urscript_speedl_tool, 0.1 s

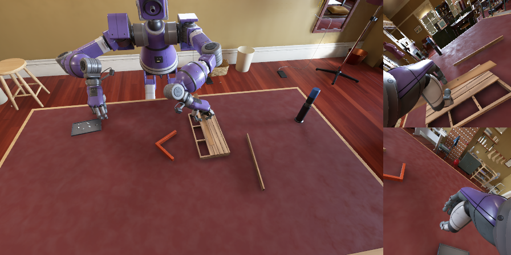R -409 648 691, 0 100 0, 15 0 -99, 27, tips 15 26 125, 24 68 126, 7 68 126, -10 40 66. L 70 670 675, 17 99 3, -97 17 -16, 7, tips 18 -32 106, 18 -63 108, 6 -45 63, -10 -44 55. Base. Camera 789, 1 73 68, 100 -2 0

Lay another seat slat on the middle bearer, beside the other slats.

speedl(in_tool([0.000, 0.000, 0.000, 0.00, 0.00, 0.00]), a=5) # right
rq_move(185) # right
set_thumb([0.000, 0.000, 0.000]) # right
set_index([0.000, 0.000, 0.000]) # right
set_middle([0.000, 0.000, 0.000]) # right
set_ring([0.000, 0.000, 0.000]) # right
speedl(in_tool([0.000, 0.000, 0.000, 0.00, 0.00, 0.00]), a=5) # left
rq_move(255) # left
set_thumb([0.000, 0.000, 0.000]) # left
set_index([0.000, 0.000, 0.000]) # left
set_middle([0.000, 0.000, 0.000]) # left
set_ring([0.000, 0.000, 0.000]) # left
set_base([0.013, -0.035, 0.00])
